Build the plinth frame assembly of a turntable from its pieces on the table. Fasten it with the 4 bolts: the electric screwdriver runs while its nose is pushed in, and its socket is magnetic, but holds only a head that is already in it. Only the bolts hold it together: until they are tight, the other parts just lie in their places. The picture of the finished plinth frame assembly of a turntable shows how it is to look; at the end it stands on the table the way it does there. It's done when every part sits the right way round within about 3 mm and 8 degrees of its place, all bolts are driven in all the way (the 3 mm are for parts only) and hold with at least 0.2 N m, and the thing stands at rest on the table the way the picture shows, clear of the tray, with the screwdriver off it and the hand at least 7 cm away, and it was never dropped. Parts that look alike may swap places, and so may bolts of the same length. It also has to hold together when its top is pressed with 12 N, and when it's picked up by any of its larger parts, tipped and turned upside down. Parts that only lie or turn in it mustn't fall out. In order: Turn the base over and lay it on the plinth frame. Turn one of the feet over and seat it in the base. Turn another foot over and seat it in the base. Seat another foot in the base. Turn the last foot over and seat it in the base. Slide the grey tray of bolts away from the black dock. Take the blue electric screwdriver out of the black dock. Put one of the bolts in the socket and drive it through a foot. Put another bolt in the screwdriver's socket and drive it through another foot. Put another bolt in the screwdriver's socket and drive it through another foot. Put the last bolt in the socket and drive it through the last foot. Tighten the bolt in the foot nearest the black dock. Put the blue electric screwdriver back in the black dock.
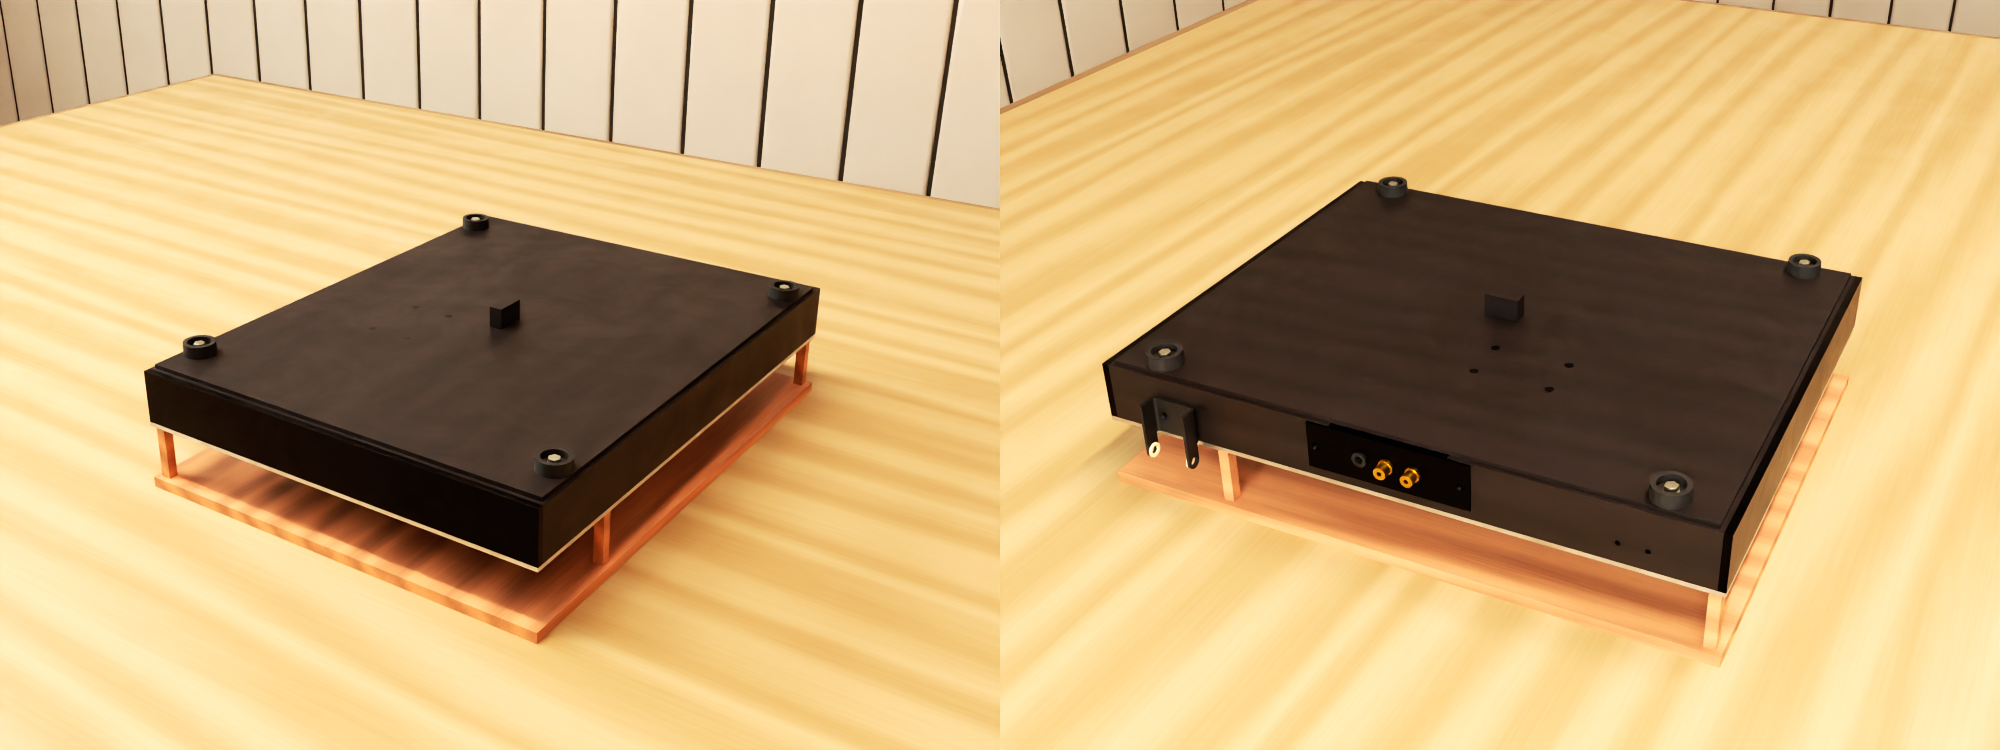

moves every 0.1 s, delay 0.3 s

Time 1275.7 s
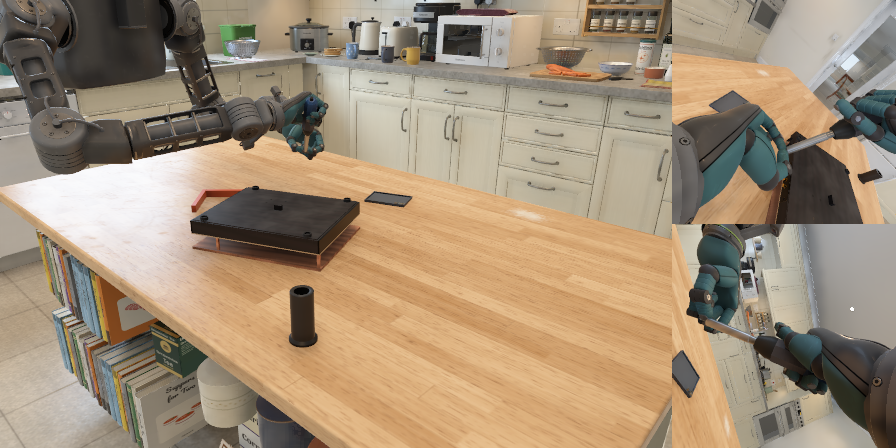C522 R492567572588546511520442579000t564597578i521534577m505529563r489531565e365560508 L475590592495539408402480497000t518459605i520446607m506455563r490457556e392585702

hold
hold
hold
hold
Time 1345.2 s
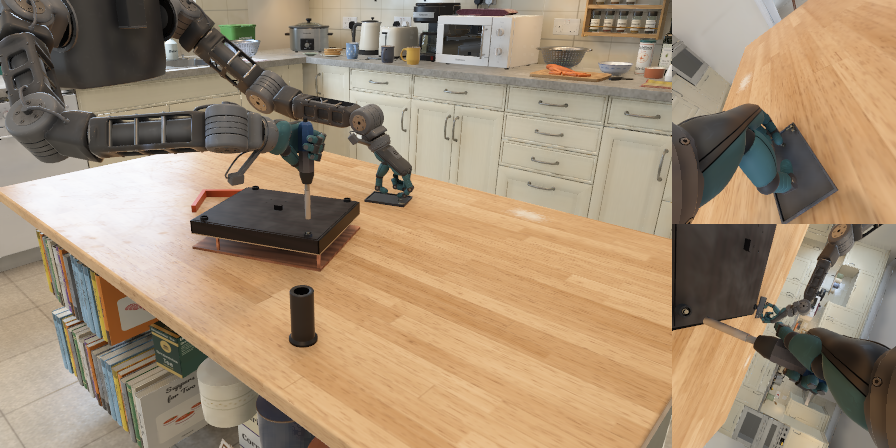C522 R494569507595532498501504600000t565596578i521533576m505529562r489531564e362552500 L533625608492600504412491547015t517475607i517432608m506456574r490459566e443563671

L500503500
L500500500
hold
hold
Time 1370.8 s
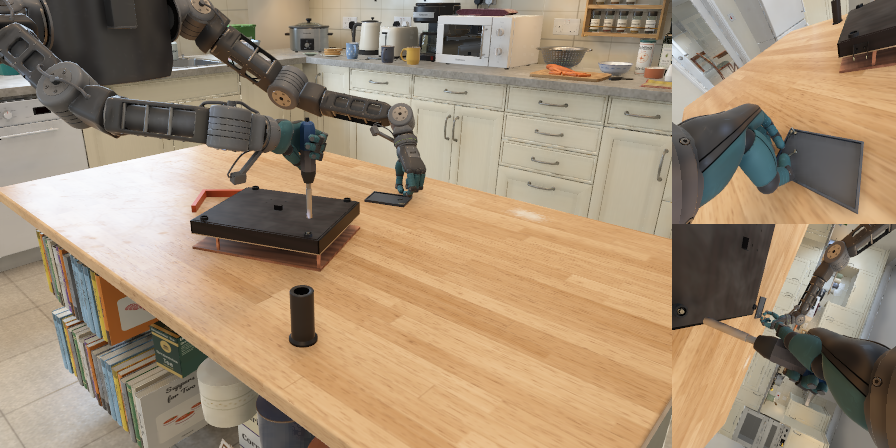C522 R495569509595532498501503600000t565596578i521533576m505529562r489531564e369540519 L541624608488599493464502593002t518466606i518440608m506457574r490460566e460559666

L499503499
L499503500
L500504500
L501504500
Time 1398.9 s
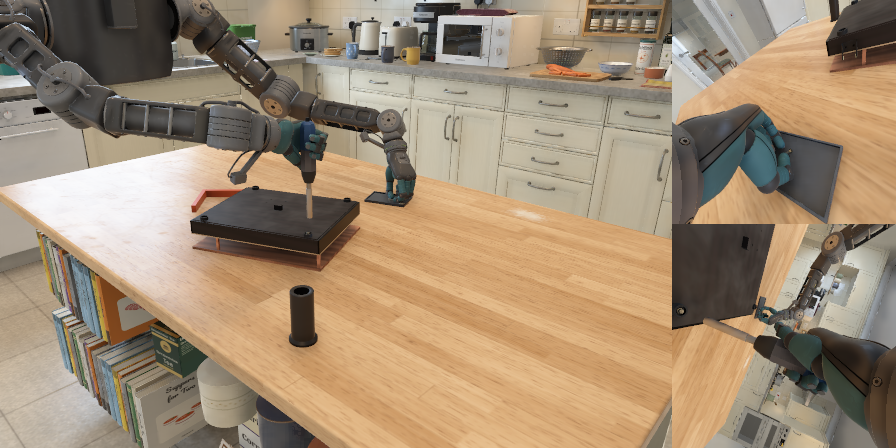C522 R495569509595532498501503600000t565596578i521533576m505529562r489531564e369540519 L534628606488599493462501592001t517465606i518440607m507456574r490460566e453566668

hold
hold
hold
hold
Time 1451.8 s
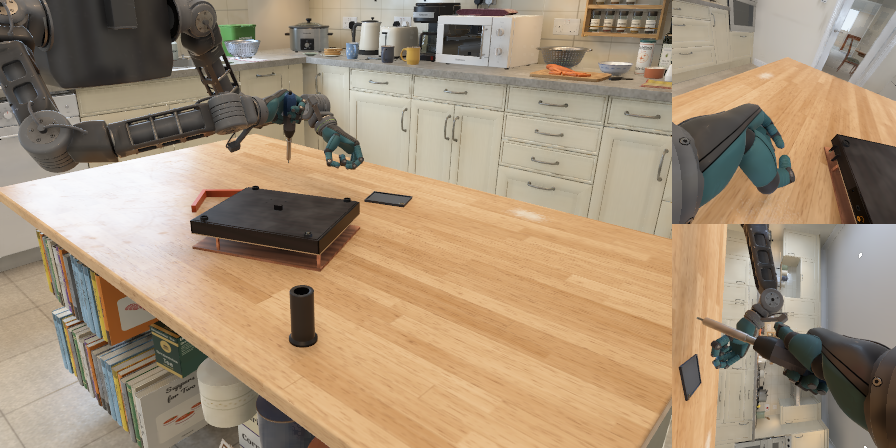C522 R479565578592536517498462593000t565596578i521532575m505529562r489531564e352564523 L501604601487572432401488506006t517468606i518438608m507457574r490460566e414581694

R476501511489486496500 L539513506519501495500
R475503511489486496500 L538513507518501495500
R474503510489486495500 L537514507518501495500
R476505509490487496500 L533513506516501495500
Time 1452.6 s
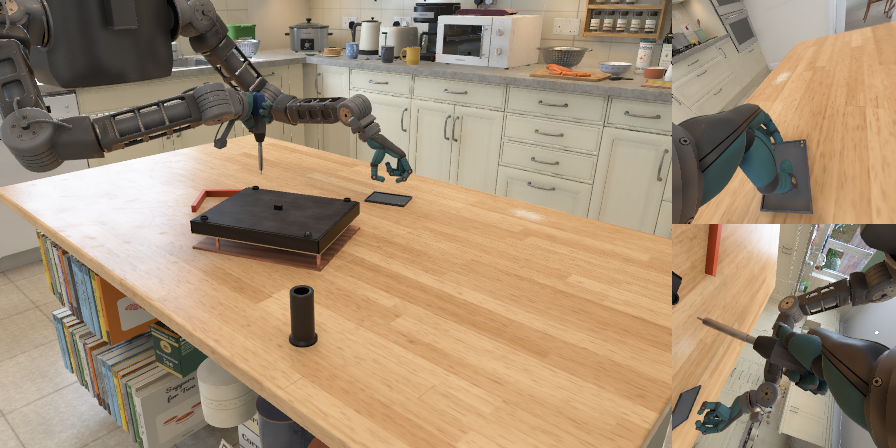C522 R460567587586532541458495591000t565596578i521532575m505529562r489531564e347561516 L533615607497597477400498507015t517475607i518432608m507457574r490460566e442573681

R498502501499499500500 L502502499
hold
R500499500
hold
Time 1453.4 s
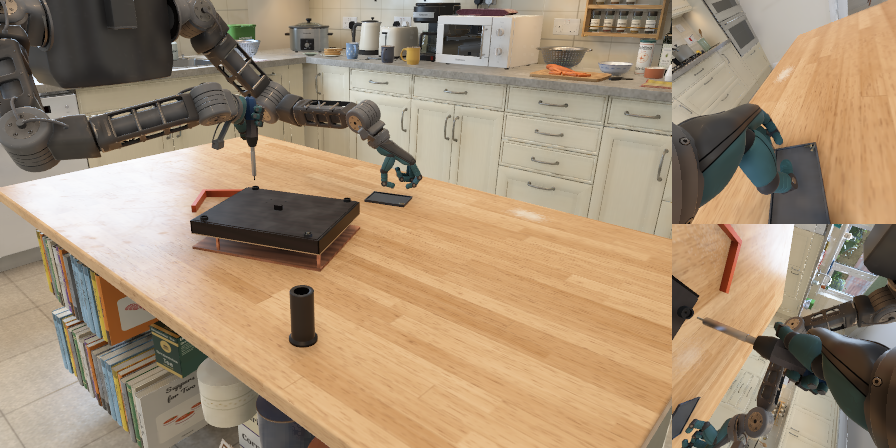C522 R455569589583532546451503587000t565596578i521532575m505529562r489531564e346561515 L538619608499599486400500507015t517475607i518432608m507457574r490460566e445572676

hold
hold
hold
hold
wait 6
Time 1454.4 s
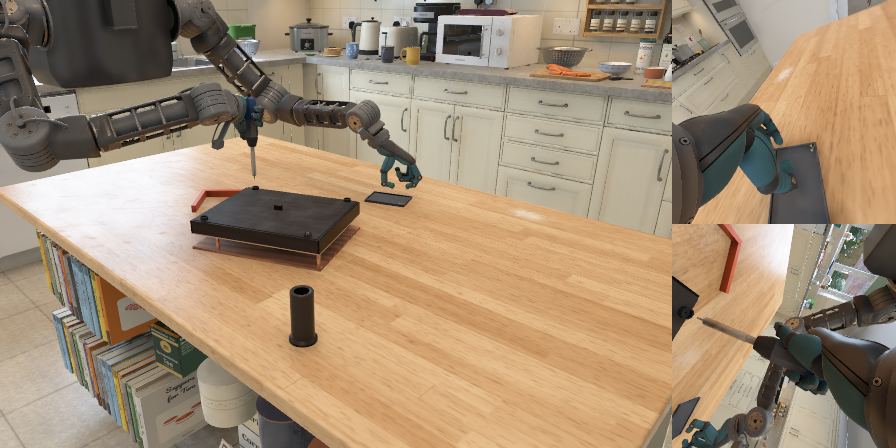C522 R455569589583532546451503587000t565596578i521532575m505529562r489531564e346561515 L538619608499599486400500507015t517475607i518432608m507457574r490460566e445572676

hold
hold
hold
hold
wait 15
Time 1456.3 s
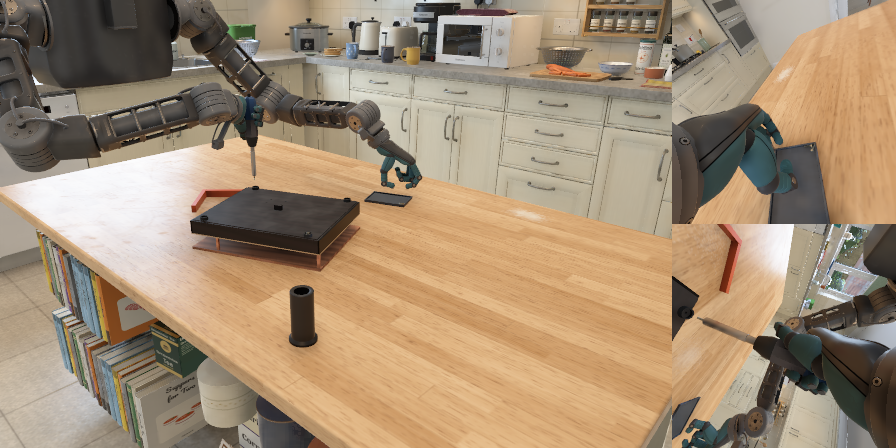C522 R455569589583532546451503587000t565596578i521532575m505529562r489531564e346561515 L538619608499599486400500507015t517475607i518432608m507457574r490460566e445572676

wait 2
R500501500
R500502501
R500503501
R500504501
R501505501
R501505501
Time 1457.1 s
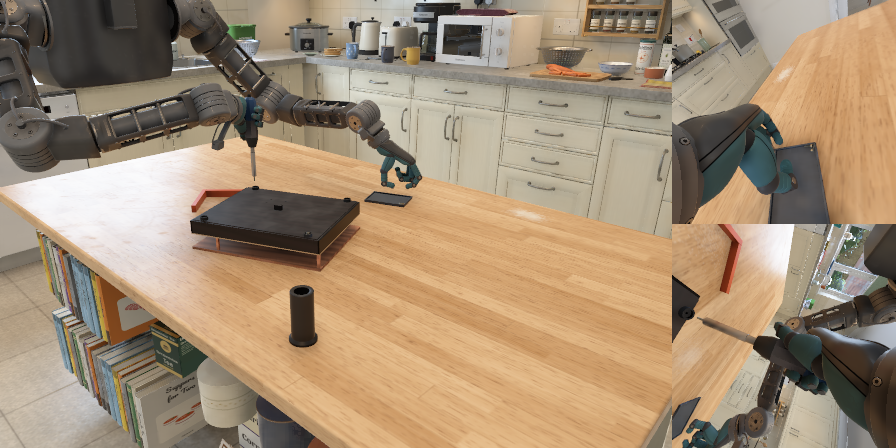C522 R455570589583532546451503587000t565596578i521532575m505529562r489531564e346561515 L538619608499599486400500507015t517475607i518432608m507457574r490460566e445572676

R501505500
R501505500
R500504500
R500503500
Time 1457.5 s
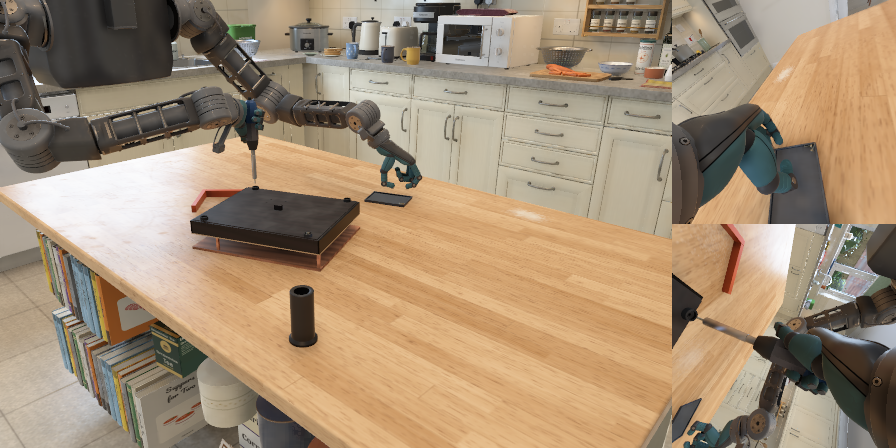C522 R455572589583532546451503587000t565596578i521532575m505529562r489531564e346562516 L538619608499599486400500507015t517475607i518432608m507457574r490460566e445572676

R500503500
R500503500
R500502500
R500502499
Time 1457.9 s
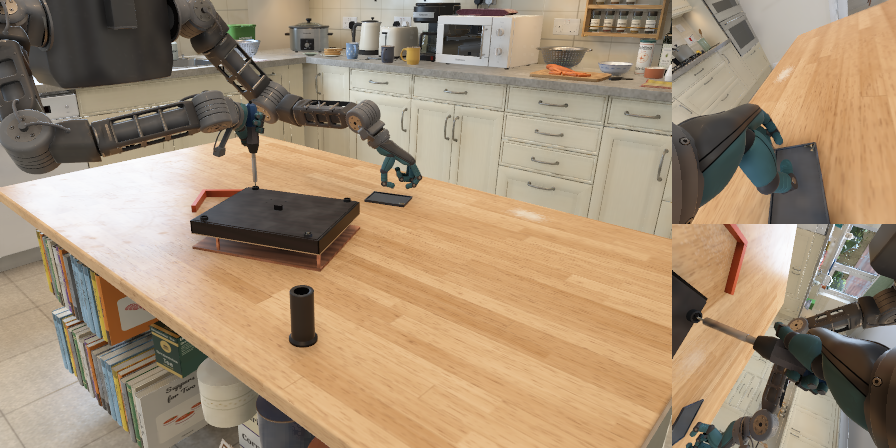C522 R455574589583532546451503587000t565596578i521532575m505529562r489531564e346563517 L538619608499599486400500507015t517475607i518432608m507457574r490460566e445572676

R500502499
R500502500
R501502500
R501502501
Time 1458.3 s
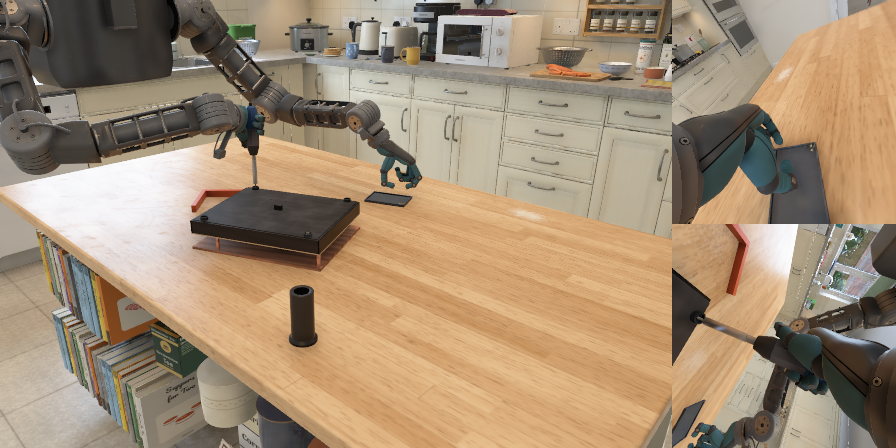C522 R455575589583532546451503587000t565596578i521532575m505529562r489531564e345563517 L538619608499599486400500507015t517475607i518432608m507457574r490460566e445572676

R500503500
R500499500
hold
hold
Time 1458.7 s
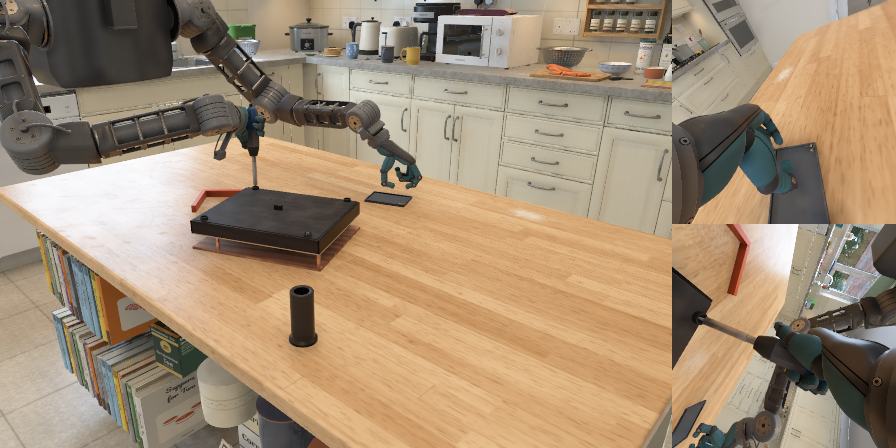C522 R455575589583532546451503587000t565596578i521532575m505529562r489531564e345563517 L538619608499599486400500507015t517475607i518432608m507457574r490460566e445572676

hold
hold
hold
hold
hold
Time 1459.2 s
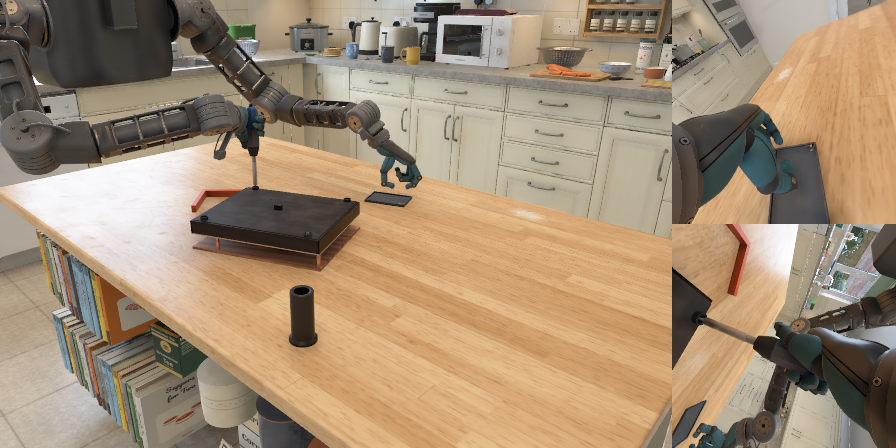C522 R455575589583532546451503587000t565596578i521532575m505529562r489531564e345563517 L538619608499599486400500507015t517475607i518432608m507457574r490460566e445572676

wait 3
R500499500
hold
R499499499
hold
R499499499
R499499500
R500500501
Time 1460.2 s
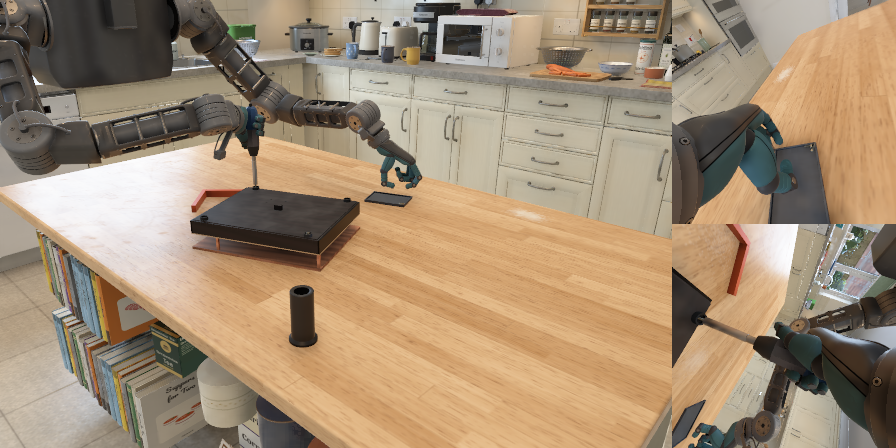C522 R455575589583532546451503587000t565596578i521532575m505529562r489531564e345563517 L538619608499599486400500507015t517475607i518432608m507457574r490460566e445572676

R500501501
R500502500
hold
R500502500
R500499500
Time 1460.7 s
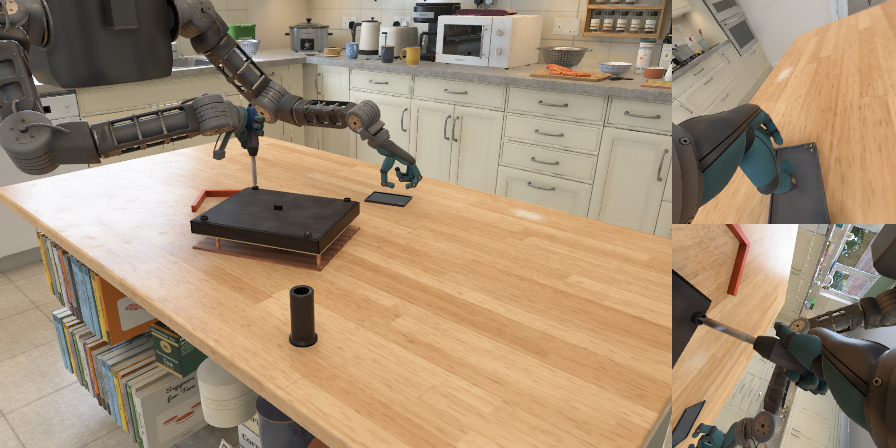C522 R455575589583532546451503587000t565596578i521532575m505529562r489531564e345563517 L538619608499599486400500507015t517475607i518432608m507457574r490460566e445572676

hold
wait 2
R500499500
hold
hold
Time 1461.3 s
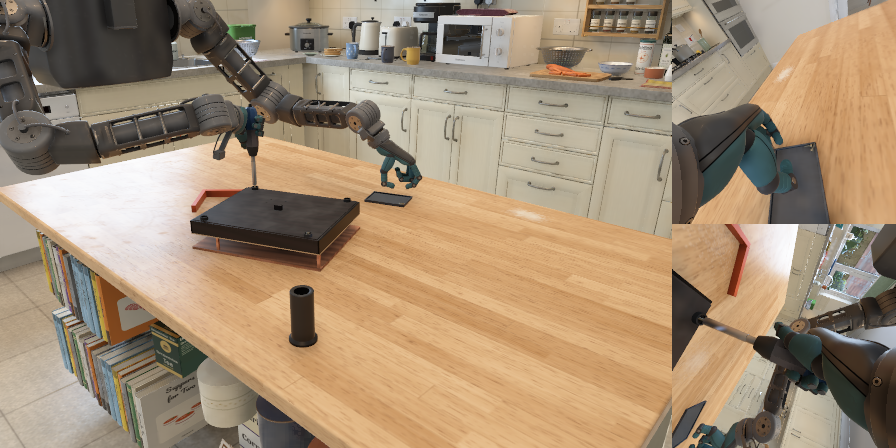C522 R455575589583532546451503587000t565596578i521532575m505529562r489531564e345563517 L538619608499599486400500507015t517475607i518432608m507457574r490460566e445572676

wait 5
R500499500
R500499501
R501499501
hold
hold
R501499501
hold
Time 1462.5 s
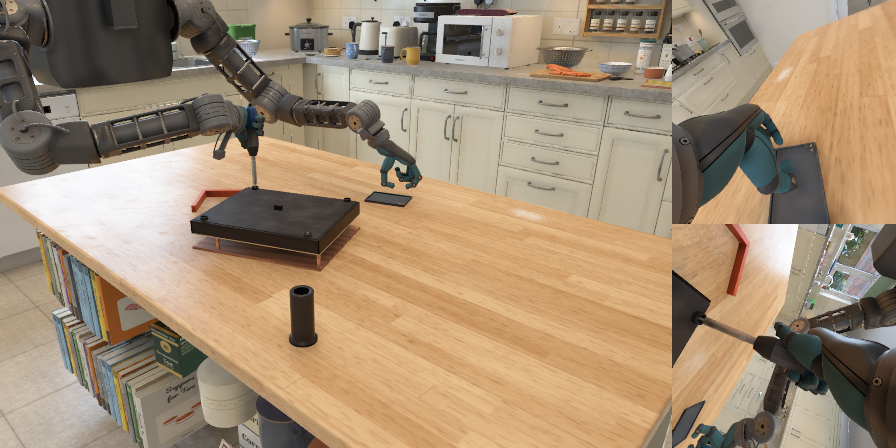C522 R455575590583532546451503587000t565596578i521532575m505529562r489531564e345563517 L538619608499599486400500507015t517475607i518432608m507457574r490460566e445572676

R500501500
R500502500
R500503499
R501503500
R500499500
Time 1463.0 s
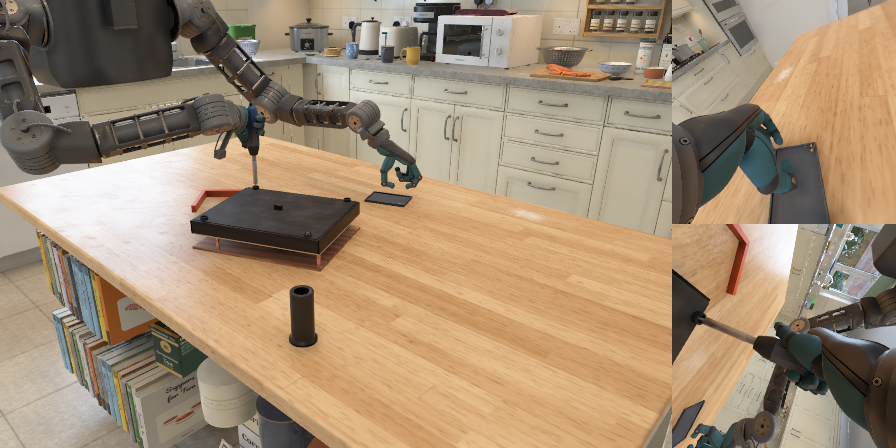C522 R455575590583532546451503587000t565596578i521532575m505529562r489531564e345563517 L538619608499599486400500507015t517475607i518432608m507457574r490460566e445572676

hold
hold
hold
hold
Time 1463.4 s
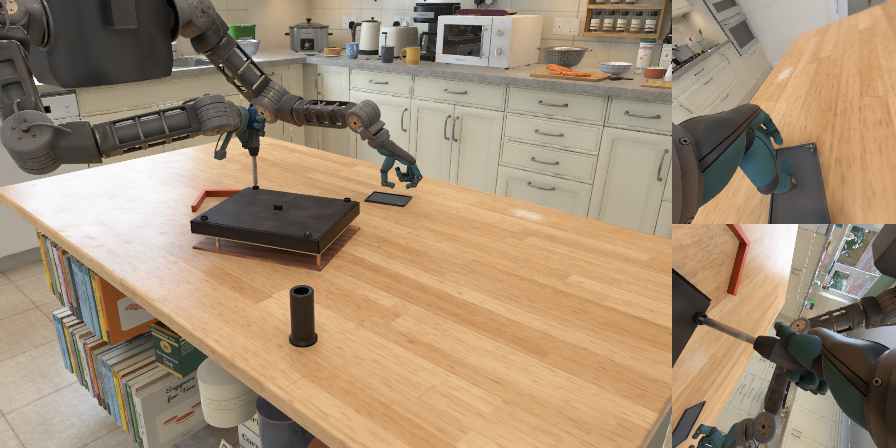C522 R456576590583532546451503587000t565596578i521532575m505529562r489531564e346563517 L538619608499599486400500507015t517475607i518432608m507457574r490460566e445572676

hold
hold
hold
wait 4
R500499499
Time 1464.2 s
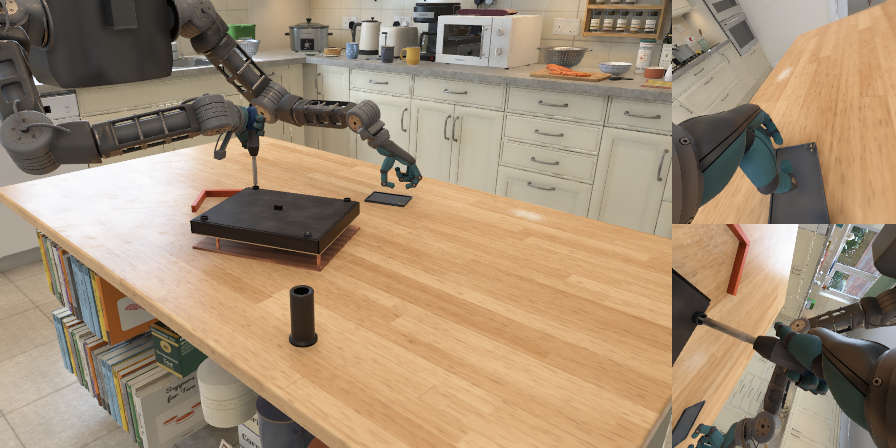C522 R455575590583532546451503587000t565596578i521532575m505529562r489531564e345563517 L538619608499599486400500507015t517475607i518432608m507457574r490460566e445572676

hold
R500499498
R499499498
R499499497
R499500498
hold
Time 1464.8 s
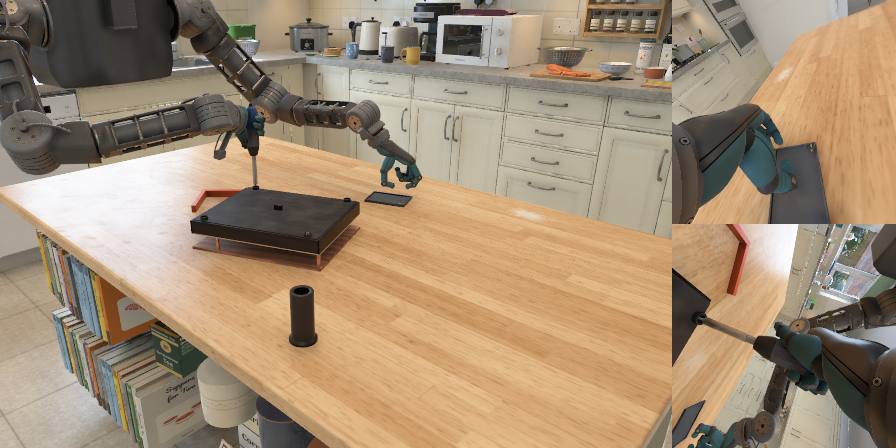C522 R455575590583532546451503587000t565596578i521532575m505529562r489531564e345563517 L538619608499599486400500507015t517475607i518432608m507457574r490460566e445572676

hold
R499501500
R499502500
R500502501
R500500500
hold
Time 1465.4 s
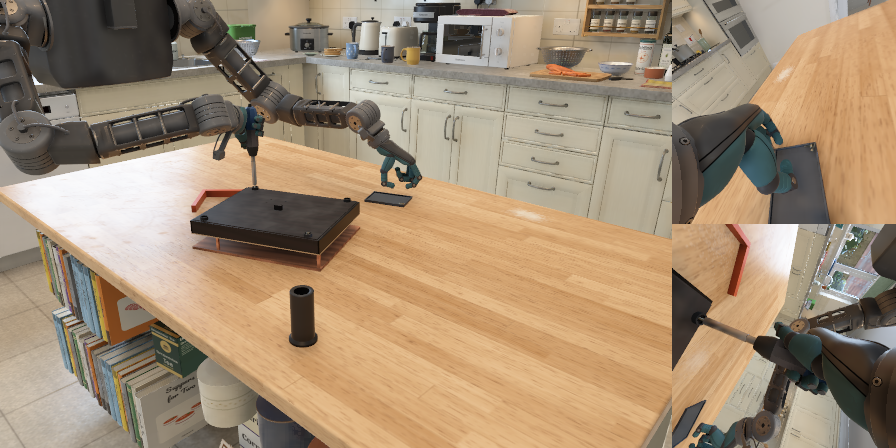C522 R455575589583532546451503587000t565596578i521532575m505529562r489531564e345563517 L538619608499599486400500507015t517475607i518432608m507457574r490460566e445572676

hold
hold
hold
hold
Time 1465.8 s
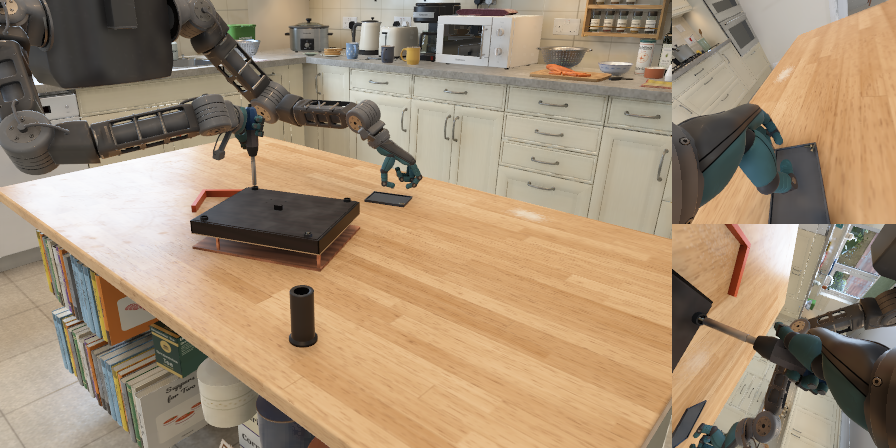C522 R455575589583532546451503587000t565596578i521532575m505529562r489531564e345563517 L538619608499599486400500507015t517475607i518432608m507457574r490460566e445572676

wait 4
R500499500
hold
R499498500
R499498501
hold
hold
R500500501
hold
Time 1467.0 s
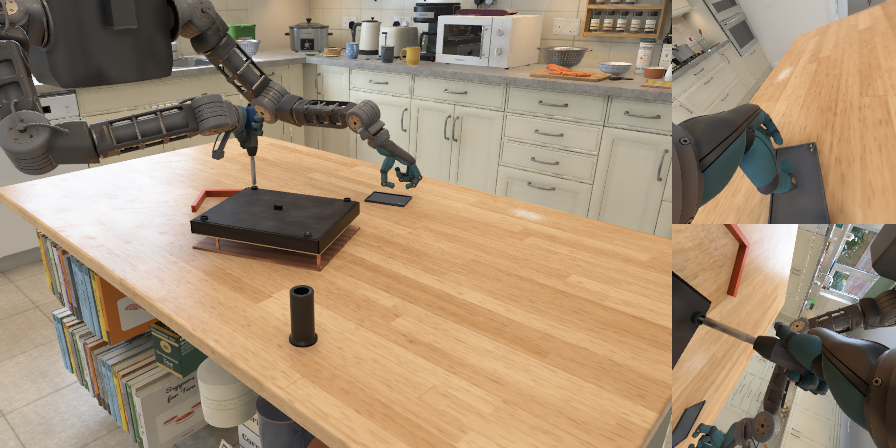C522 R455575589583532546451503587000t565596578i521532575m505529562r489531564e345563517 L538619608499599486400500507015t517475607i518432608m507457574r490460566e445572676

R500501500
R500501500
R500502500
R500502500
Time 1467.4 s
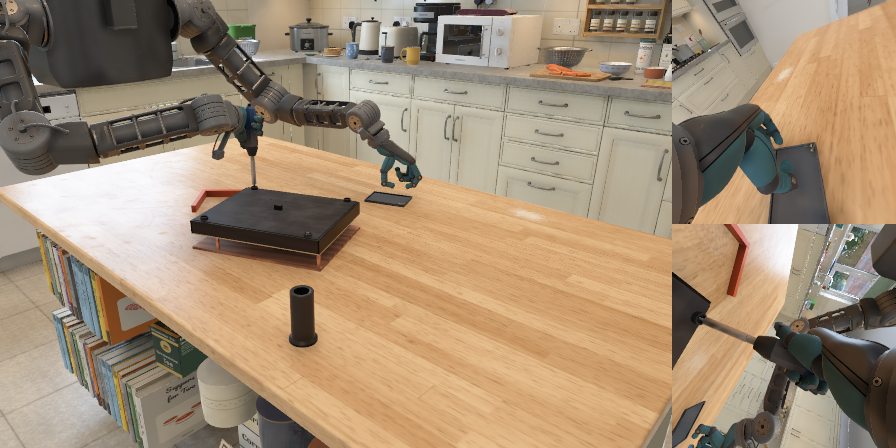C522 R455575590583532546451503587000t565596578i521532575m505529562r489531564e345563517 L538619608499599486400500507015t517475607i518432608m507457574r490460566e445572676

R500502500
R500502500
R501502500
R500499500
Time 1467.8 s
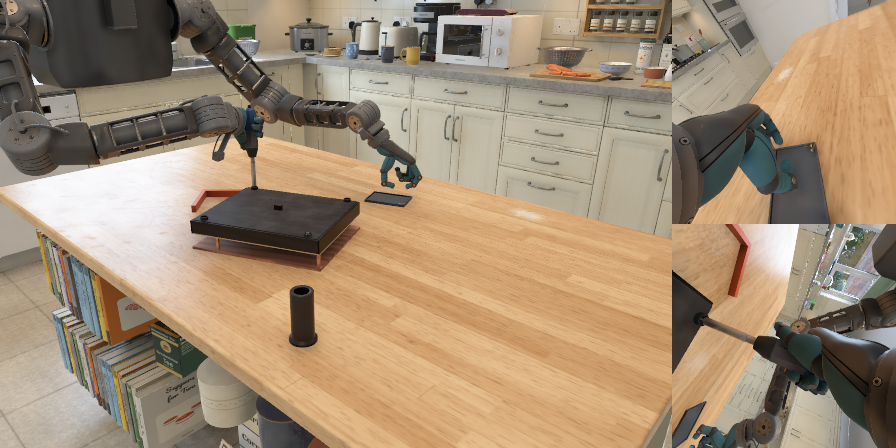C522 R454576589583532546451503587000t565596578i521532575m505529562r489531564e345563517 L538619608499599486400500507015t517475607i518432608m507457574r490460566e445572676

hold
hold
hold
hold
hold
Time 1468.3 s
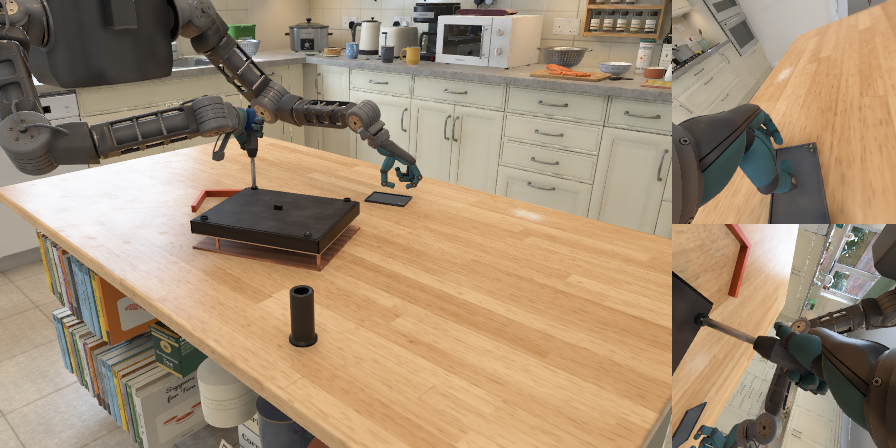C522 R454576590583532546451503587000t565596578i521532575m505529562r489531564e345563517 L538619608499599486400500507015t517475607i518432608m507457574r490460566e445572676

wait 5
R501500499
R501501498
R501500499
R501500501
R499500502
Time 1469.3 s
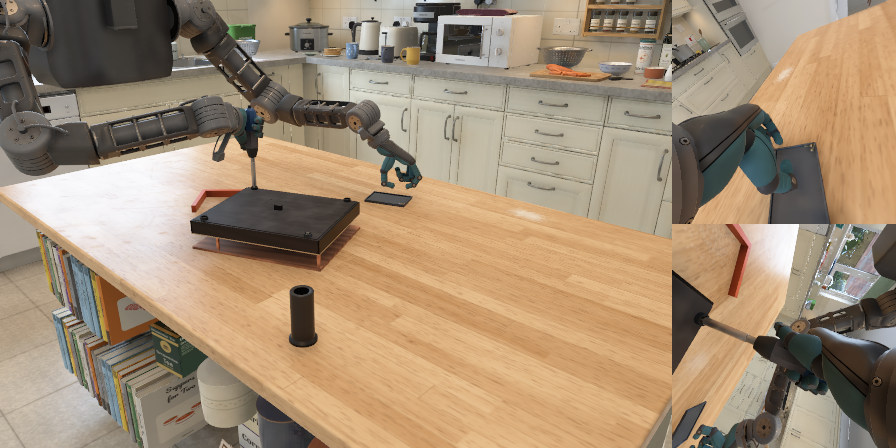C522 R455576589583532546451503587000t565596578i521532575m505529562r489531564e345563517 L538619608499599486400500507015t517475607i518432608m507457574r490460566e445572676

R498500502
R497500500
R498501498
R500501497
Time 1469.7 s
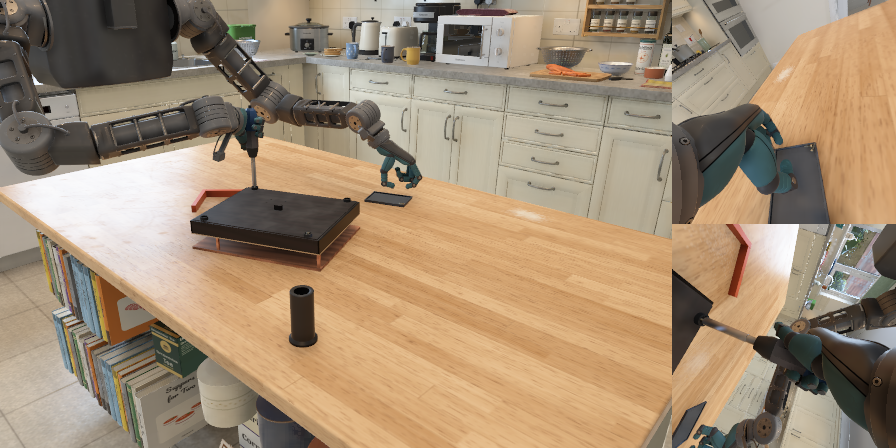C522 R455576590583532546451503587000t565596578i521532575m505529562r489531564e345563517 L538619608499599486400500507015t517475607i518432608m507457574r490460566e445572676

R502501497
R504501498
R504501500
R502501503
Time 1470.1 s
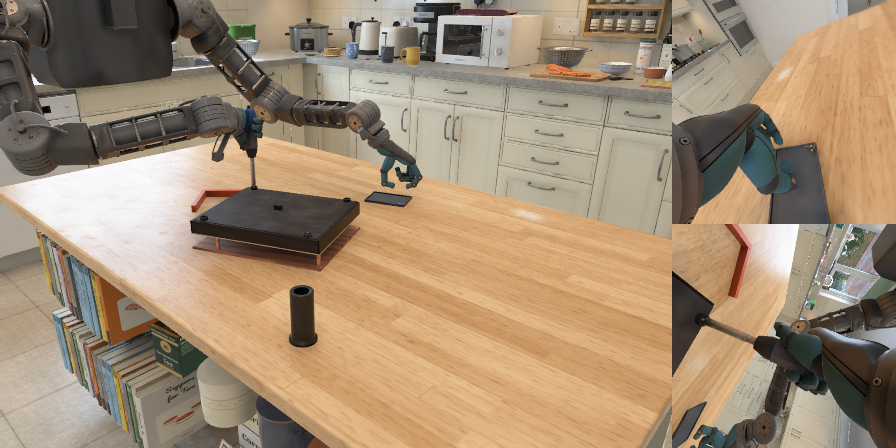C522 R454576589583532546451503587000t565596578i521532575m505529562r489531564e344563517 L538619608499599486400500507015t517475607i518432608m507457574r490460566e445572676

R500500504
R498500502
R497501500
R497501498
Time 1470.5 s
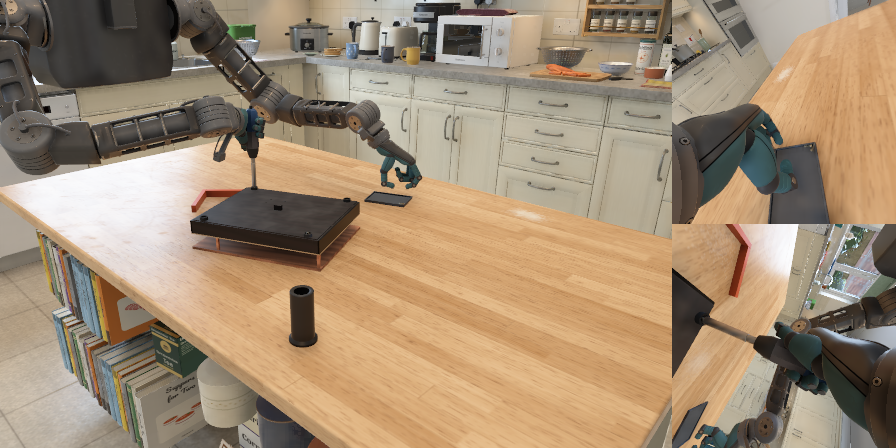C522 R455577589583533546451503587000t565597578i521532575m505529562r489531564e345563517 L538619608499599486400500507015t517475607i518432608m507457574r490460566e445572676

R499501498
R500501499
R501501500
R501503500
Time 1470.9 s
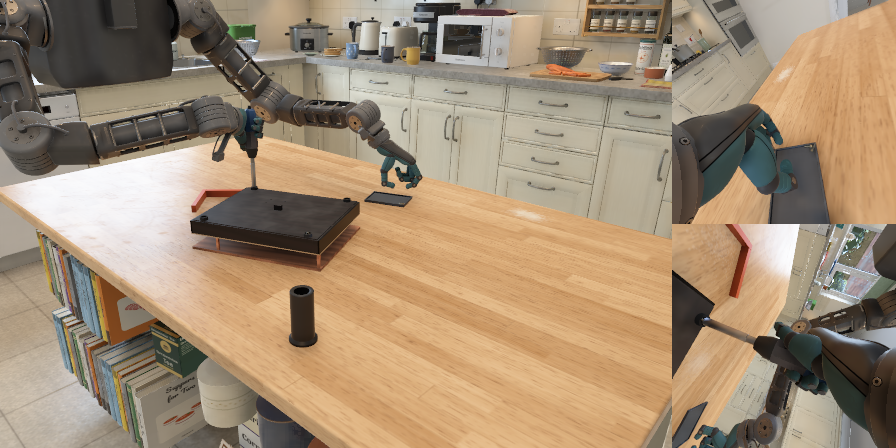C522 R454577589583532546451503587000t565596578i521532575m505529562r489531564e344563517 L538619608499599486400500507015t517475607i518432608m507457574r490460566e445572676

R500504500
R500504501
R500505501
hold
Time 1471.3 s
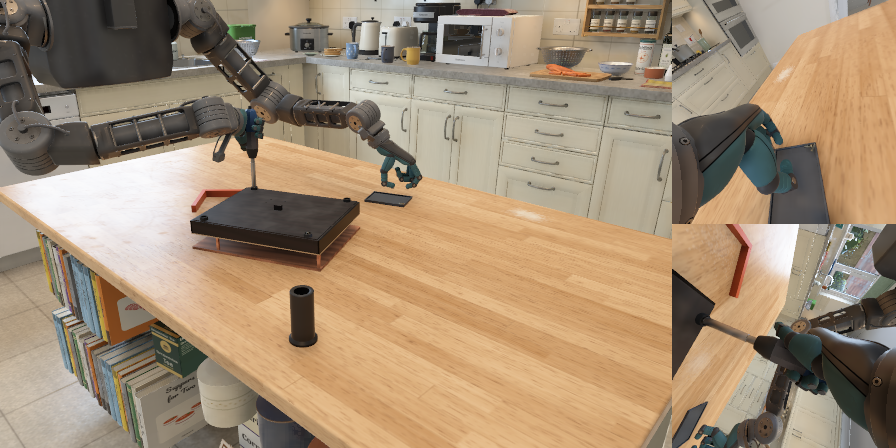C522 R455577589583533546451503587000t565597578i521532575m505529562r489531564e345563517 L538619608499599486400500507015t517475607i518432608m507457574r490460566e445572676

hold
hold
hold
hold
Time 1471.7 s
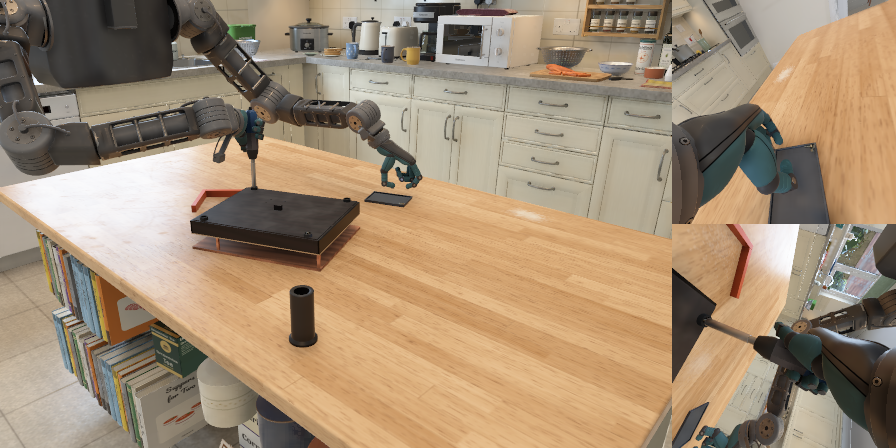C522 R455577589583533546451503587000t565596578i521532575m505529562r489531564e345563517 L538619608499599486400500507015t517475607i518432608m507457574r490460566e445572676

hold
hold
hold
hold
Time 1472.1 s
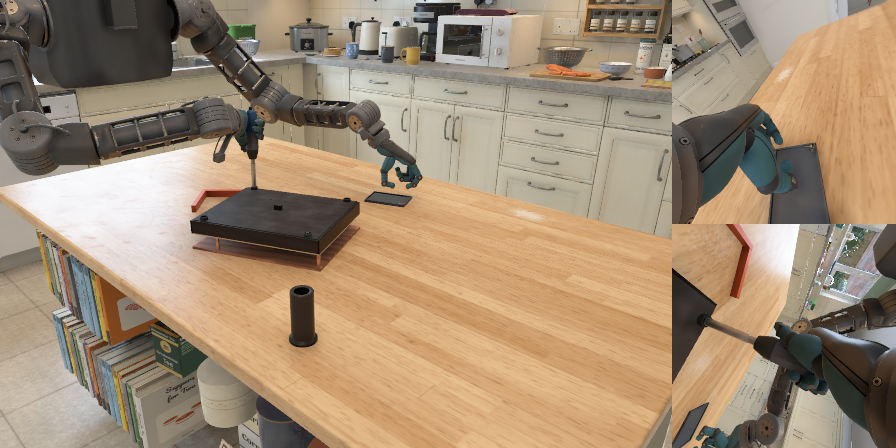C522 R455578589583533546451503587000t565596578i521532575m505529562r489531564e345563517 L538619608499599486400500507015t517475607i518432608m507457574r490460566e445572676

hold
hold
hold
hold
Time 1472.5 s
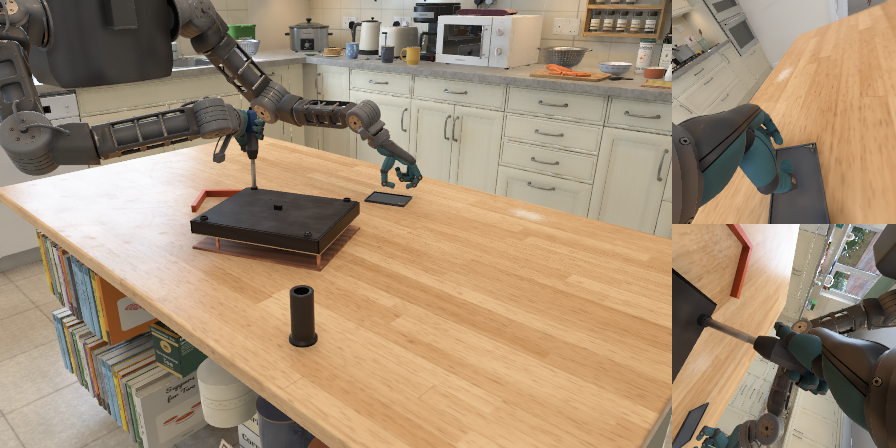C522 R455578589583533546451503587000t565596578i521532575m505529562r489531564e345563517 L538619608499599486400500507015t517475607i518432608m507457574r490460566e445572676

hold
hold
hold
hold
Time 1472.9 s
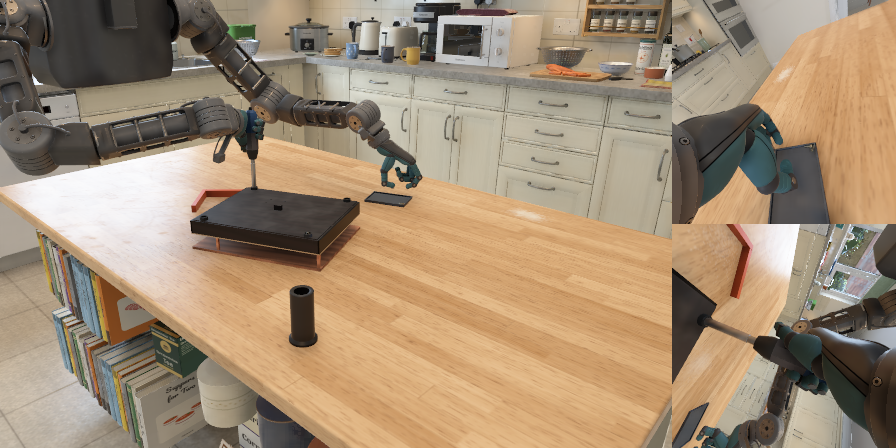C522 R455578589583533546451503587000t565596578i521532575m505529562r489531564e345563517 L538619608499599486400500507015t517475607i518432608m507457574r490460566e445572676

hold
hold
R499503500
hold
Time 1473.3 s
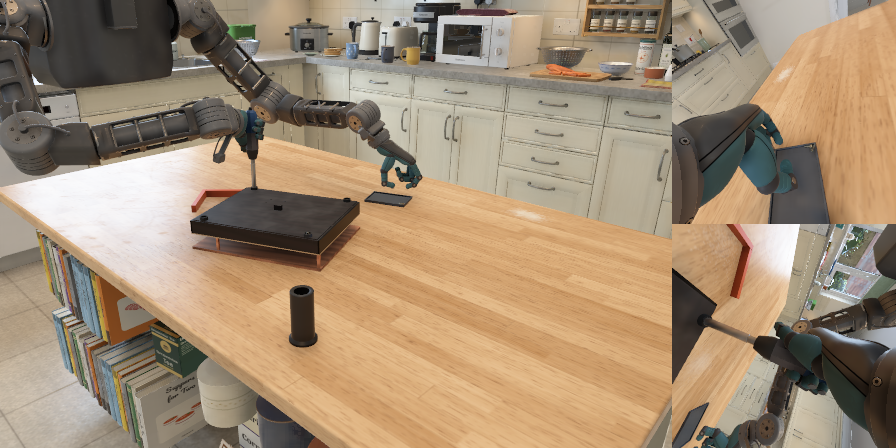C522 R455578589583533546451503587000t565596578i521532575m505529562r489531564e345563517 L538619608499599486400500507015t517475607i518432608m507457574r490460566e445572676

hold
hold
R499504500
hold
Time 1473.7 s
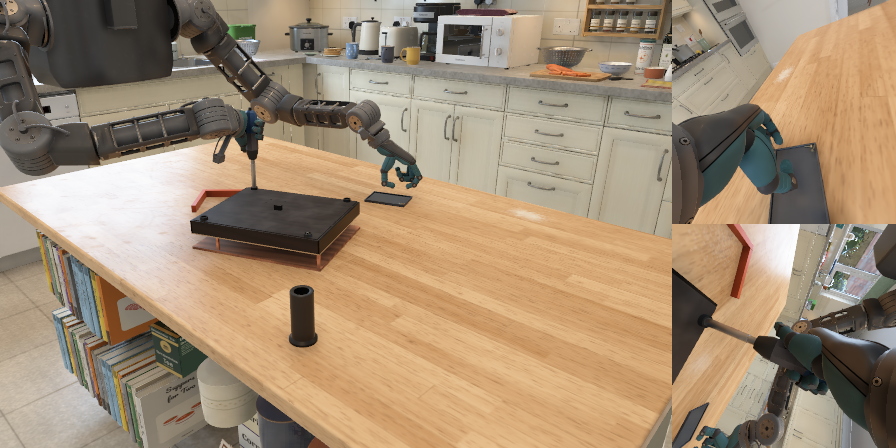C522 R455578589583533546451503587000t565596578i521532575m505529562r489531564e345563517 L538619608499599486400500507015t517475607i518432608m507457574r490460566e445572676

hold
R500504501
hold
hold
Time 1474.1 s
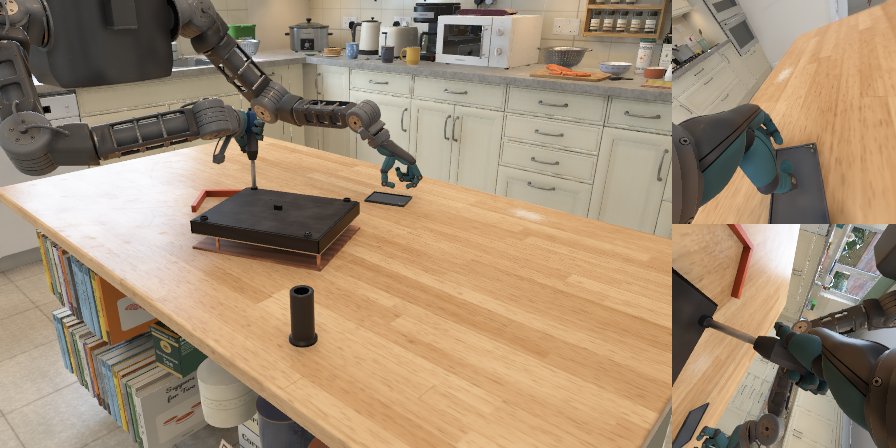C522 R455578589583533546451503587000t565596578i521532575m505529562r489531564e345564517 L538619608499599486400500507015t517475607i518432608m507457574r490460566e445572676

hold
R500503500
hold
R500504500
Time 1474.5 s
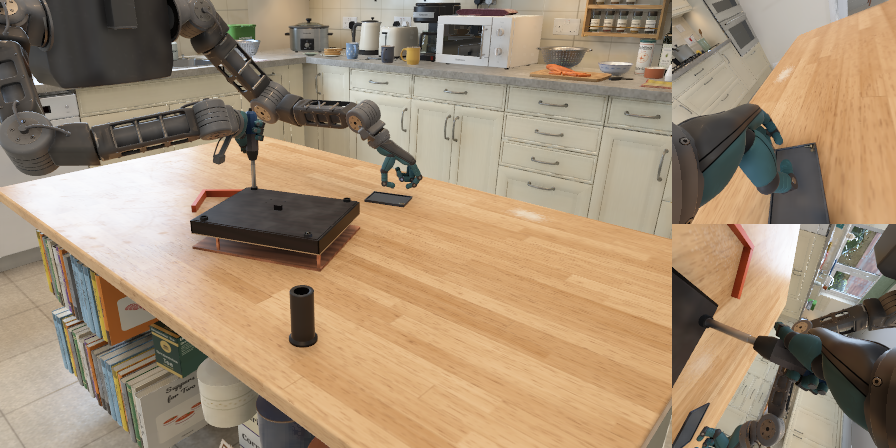C522 R455578589583533546451503587000t565596578i521532575m505529562r489531564e345564517 L538619608499599486400500507015t517475607i518432608m507457574r490460566e445572676

R499504500
hold
hold
R500504500
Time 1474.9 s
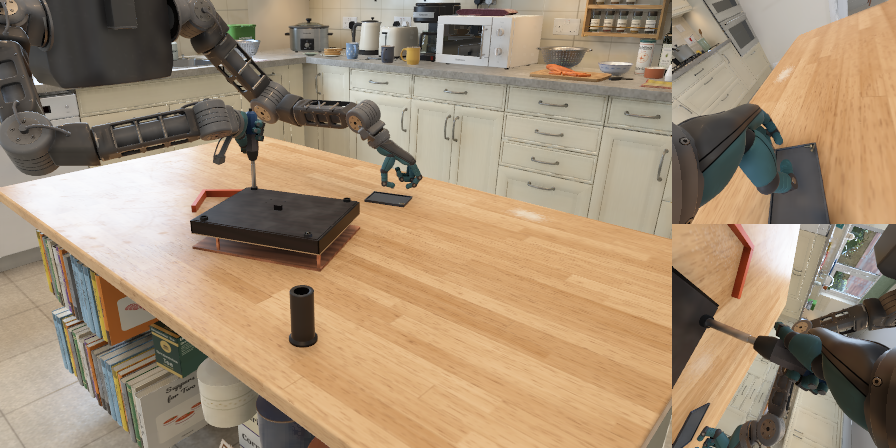C522 R455578589583533546451503587000t565596578i521532575m505529562r489531564e345564517 L538619608499599486400500507015t517475607i518432608m507457574r490460566e445572676

hold
hold
hold
R500504500
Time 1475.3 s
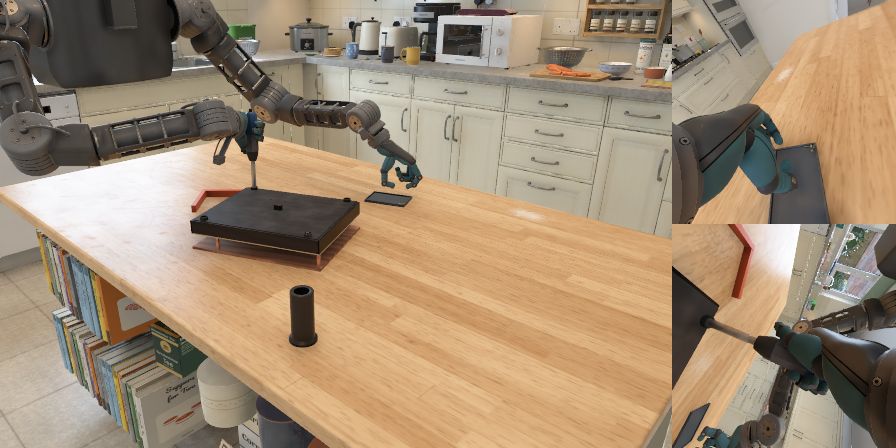C522 R455579589583533546451503587000t565597578i521532575m505529562r489531564e345564517 L538619608499599486400500507015t517475607i518432608m507457574r490460566e445572676

hold
hold
hold
hold
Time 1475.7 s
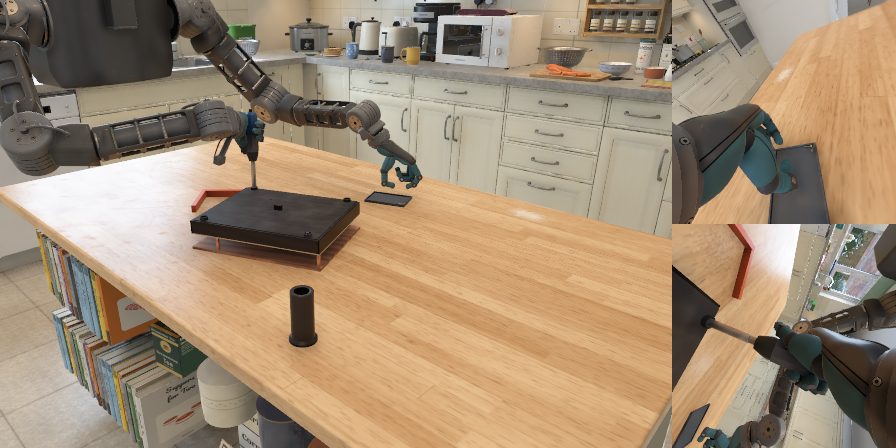C522 R455579589582533546450503587000t565596578i521532576m505529563r489531565e345564517 L538619608499599486400500507015t517475607i518432608m507457574r490460566e445572676

hold
hold
hold
hold
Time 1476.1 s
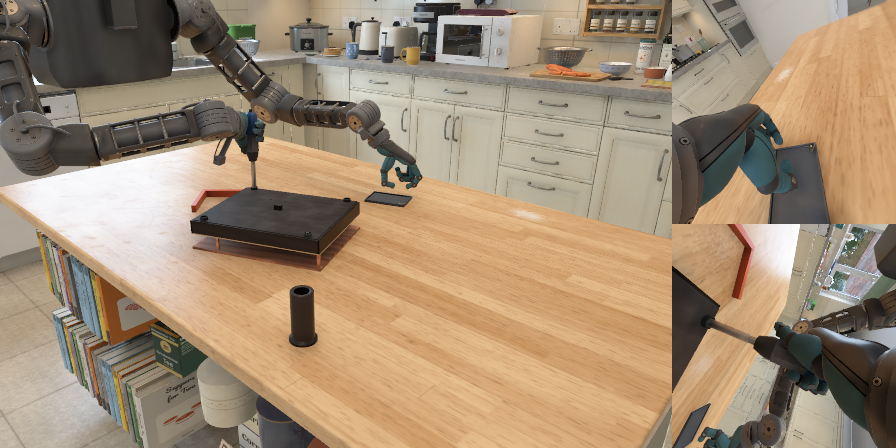C522 R455579589582533546451503587000t565596578i521532575m505529562r489531564e345564517 L538619608499599486400500507015t517475607i518432608m507457574r490460566e445572676

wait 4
R499503501
R499502501
R499500500
R500499500
R500498500
R500496500
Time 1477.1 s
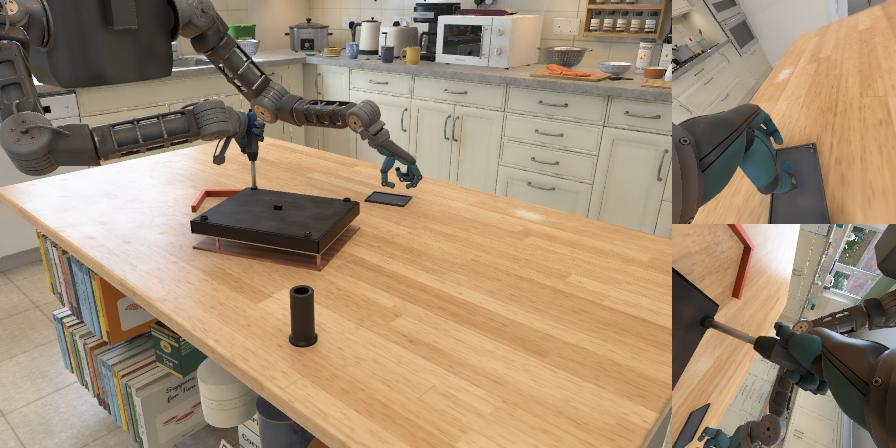C522 R455579589583533545451503587000t565596578i521532575m505529562r489531564e345564517 L538619608499599486400500507015t517475607i518432608m507457574r490460566e445572676

R500494500
R500490500
R500486500
R500484499
